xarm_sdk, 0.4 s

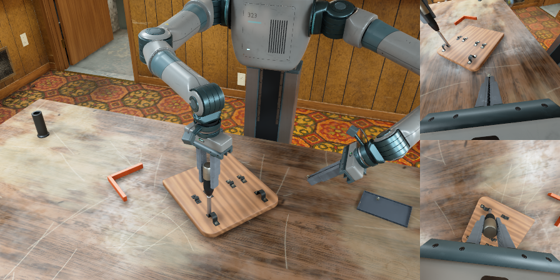R 732 -18 163, -1 0 -100, -37 -93 0, 31. L 535 259 80, -4 -71 -70, -100 5 1, 3. Base. Camera 1486 259 857, -77 -28 -57, -33 94 -1
right.set_servo_cartesian([731.7, -18.3, 162.8, 179.7, 0.4, -21.5])
right.set_gripper_position(208)
left.set_servo_cartesian([535.0, 258.6, 80.0, 179.3, -45.5, -92.2])
left.set_gripper_position(18)
base.move(0.0, 0.0, 0.0)

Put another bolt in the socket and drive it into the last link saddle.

right.set_servo_cartesian([731.4, -18.9, 158.0, 179.7, 0.3, -21.5])
right.set_gripper_position(146)
left.set_servo_cartesian([540.1, 225.0, 77.9, 179.6, -59.3, -75.4])
left.set_gripper_position(3)
